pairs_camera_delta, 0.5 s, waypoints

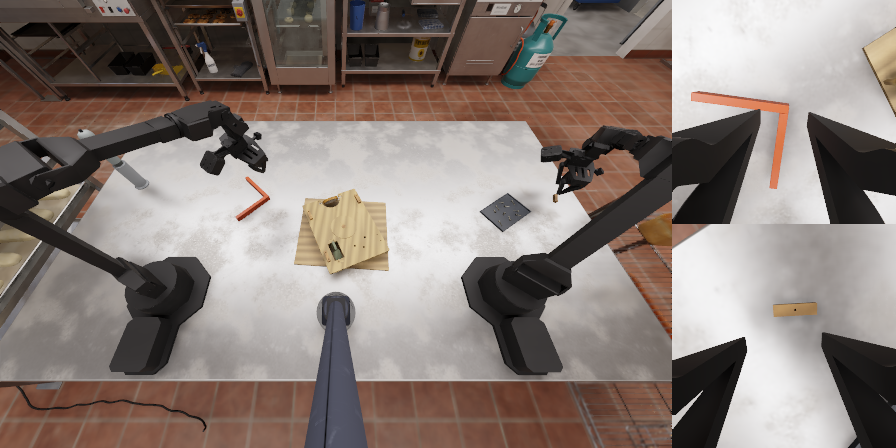R 767 -129 772, 13 55 83, -41 79 -46, 48. L -237 -170 685, 11 38 92, 77 56 -32, 30. Head 0 60. Camera 1412, 0 -50 -87

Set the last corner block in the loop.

R: position x=+0 y=+4 z=+7 | L: position x=+0 y=+0 z=+1 rotation rx=-0.7 ry=-0.1 rz=-0.1
